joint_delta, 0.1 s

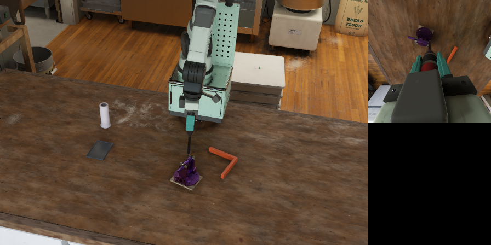R joints -28 23 -21 119 10 40 80, 402 38 253, 1 -3 -100, -98 -18 0, 37. Camera 1693 292 1228, -79 -17 -59, -23 97 3

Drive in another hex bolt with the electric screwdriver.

R500500500499500501500463
